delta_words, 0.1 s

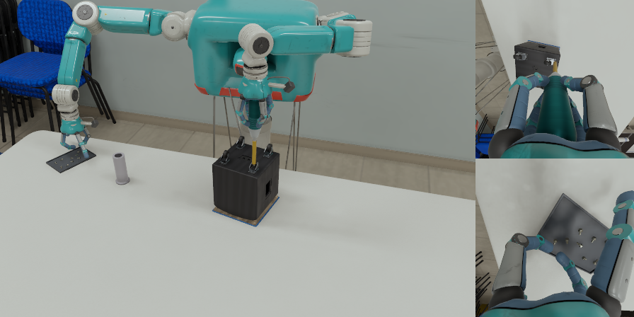R -601 908 1471, -1 100 0, -80 -1 -60, 11, tips 0 -12 111, 96 0 108, 0 12 111, -96 0 109. L 39 590 1084, 0 100 0, 45 0 -89, 27, tips 0 20 122, 20 0 122, 0 -20 123, -21 0 122. Base. Camera 1693, -1 55 84, 100 1 0

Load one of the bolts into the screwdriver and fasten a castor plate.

R right 0 tipaway 0 close 1t500500500i500500500m500500500r500500500 L down 15 near 1 tipaway 0 close 15t499469479i459504462m497539470r542504463 B500500500
